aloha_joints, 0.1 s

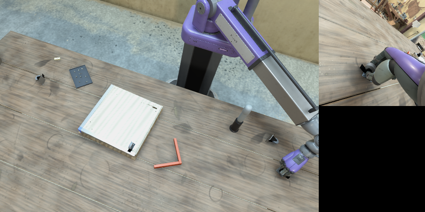R joints -56 75 292 -38 -77 99, 572 569 27, 0 0 -100, 83 -56 0, 11, tips 16 35 121, 23 61 122, 6 60 122, -8 28 67, -17 31 58. Torso joints 690. Base. Camera 1111 70 1107, -52 -14 -85, -34 94 5
[-0.974, 1.307, 0.292, -0.667, -1.351, 1.727, 0.11, 0.016, 0.035, 0.121, 0.023, 0.061, 0.122, 0.006, 0.060, 0.122, -0.008, 0.028, 0.067, -0.017, 0.031, 0.058, 0.690, 0.000, 0.000, 0.000]

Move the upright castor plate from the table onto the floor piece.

[-0.973, 1.315, 0.290, -0.665, -1.357, 1.722, 0.00, 0.017, 0.050, 0.115, 0.022, 0.053, 0.120, 0.005, 0.051, 0.119, -0.008, 0.028, 0.063, -0.017, 0.031, 0.057, 0.690, 0.000, 0.000, 0.000]
